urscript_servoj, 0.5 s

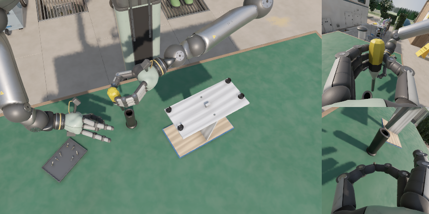R joints 28 58 -60 66 -52 48 57, 439 -301 832, 11 88 -46, 84 16 51, 0, tips 0 -9 128, 23 88 140, 0 5 130, -23 94 136. L joints 44 23 -87 101 4 -6 144, 459 -227 1026, 29 -95 -14, -94 -31 15, 27, tips 0 24 144, 23 -21 146, 0 -21 147, -23 -21 147. Torso joints 841. Base. Camera 863 -233 1634, -46 18 -87, 33 94 2
servoj([0.4840, 1.0172, -1.0403, 1.1578, -0.9097, 0.8334, 0.9897]) # right
rq_move(255) # right
set_thumb([0.000, -0.009, 0.128]) # right
set_index([0.023, 0.088, 0.140]) # right
set_middle([0.000, 0.005, 0.130]) # right
set_ring([-0.023, 0.094, 0.136]) # right
servoj([0.7604, 0.3952, -1.5159, 1.7636, 0.0625, -0.1025, 2.5129]) # left
rq_move(201) # left
set_thumb([0.000, 0.024, 0.144]) # left
set_index([0.023, -0.021, 0.146]) # left
set_middle([0.000, -0.021, 0.147]) # left
set_ring([-0.023, -0.021, 0.147]) # left
set_torso([0.841])
set_base([0.000, 0.000, 0.0000])

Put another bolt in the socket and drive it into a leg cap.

servoj([0.1500, 0.9385, -0.7153, 1.1973, -0.7690, 0.9710, 1.3663]) # right
set_thumb([0.000, -0.007, 0.126]) # right
set_middle([0.000, 0.001, 0.128]) # right
set_ring([-0.023, 0.094, 0.137]) # right
servoj([0.7616, 0.3958, -1.5149, 1.7660, 0.0617, -0.1042, 2.5147]) # left
rq_move(231) # left
set_thumb([0.000, -0.001, 0.134]) # left
set_index([0.023, -0.008, 0.142]) # left
set_middle([0.000, -0.006, 0.141]) # left
set_ring([-0.023, -0.005, 0.142]) # left
set_base([0.000, 0.000, -0.0003])
